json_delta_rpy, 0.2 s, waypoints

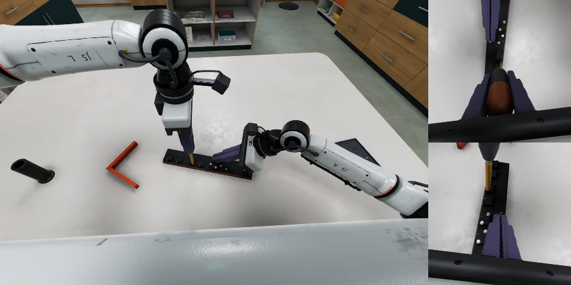R 405 -28 32, 19 69 -70, 97 -26 0, 2. L 393 54 154, 0 0 -100, -100 0 0, 32. Base. Camera 139 -4 523, 56 -3 -83, -5 -100 0

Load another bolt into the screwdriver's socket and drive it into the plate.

{"right": {"position": {"x": -0.4, "y": -1.2, "z": -6.9}, "rotation": {"roll": -0.7, "pitch": 0.5, "yaw": -0.1}, "grip": 0.00}, "left": {"position": {"x": 0.2, "y": 0.1, "z": -5.7}, "rotation": {"roll": -0.2, "pitch": 0.1, "yaw": 0.0}, "grip": 0.17}, "base": {"forward": 0.0, "left": -0.1, "turn_left": 0.0}}
